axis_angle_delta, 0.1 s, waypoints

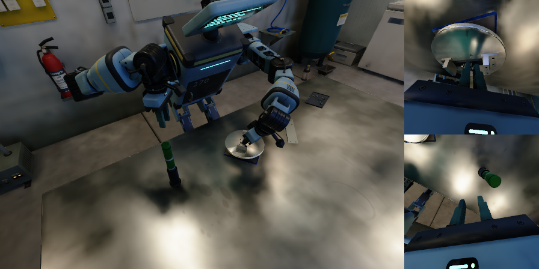R 413 -370 267, 0 0 -100, 72 -69 0, 28. L 504 -60 74, -49 -6 -87, 12 -99 0, 8. Base. Camera 934 -509 674, -65 35 -68, 52 86 -5

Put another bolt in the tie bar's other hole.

right position: 0.0 0.1 0.0
left position: -0.1 0.1 -0.2; rotation: 0.51 -0.84 0.19 0.6; gripper: 0.0
base: 0.0 0.0 0.0
